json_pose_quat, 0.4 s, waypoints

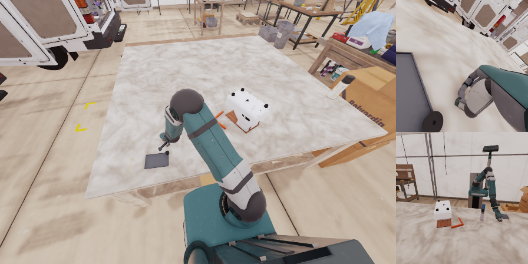R 520 299 1, -3 5 -100, 89 46 -1, 0, tips 18 41 106, 19 53 108, 7 45 63. Base. Camera 13 161 788, 59 -10 -80, -17 -99 0
{"arm": {"position": [0.520, 0.299, 0.001], "rotation": [0.024, -0.522, -0.853, -0.012], "gripper": 0.000, "thumb": [0.018, 0.041, 0.106], "index": [0.019, 0.053, 0.108], "middle": [0.007, 0.045, 0.063]}, "base": [0.000, 0.000, 0.000]}

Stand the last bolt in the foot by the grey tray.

{"arm": {"position": [0.520, 0.299, -0.004], "rotation": [0.023, -0.522, -0.853, -0.012], "thumb": [0.018, 0.044, 0.104], "index": [0.019, 0.051, 0.106], "middle": [0.007, 0.044, 0.063]}}
